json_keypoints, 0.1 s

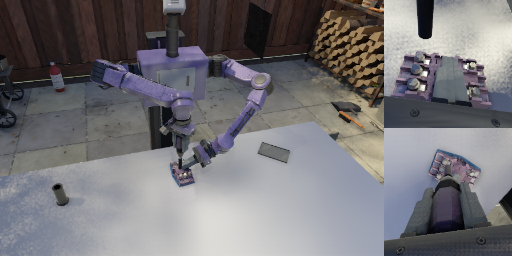R 529 -83 208, -1 -1 -100, -77 -64 1, 34. L 493 -60 50, 4 -91 -41, -100 -5 0, 0. Base. Camera 1320 -309 958, -74 25 -62, 29 96 4
{"right": {"points": [530.2, -81.6, 328.1, 550.0, -65.2, 207.8, 508.6, -99.9, 208.4]}, "left": {"points": [487.8, 49.8, 99.2, 483.1, -60.1, 50.1, 503.1, -59.1, 50.1]}, "base": [0.0, 0.0, 0.000]}

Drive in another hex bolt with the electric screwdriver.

{"right": {"points": [535.8, -81.0, 312.7, 543.3, -75.4, 192.6, 527.9, -88.1, 192.7]}, "left": {"points": [487.8, 49.6, 99.1, 483.0, -60.2, 50.0, 503.0, -59.2, 49.9]}, "base": [0.0, 0.0, 0.001]}
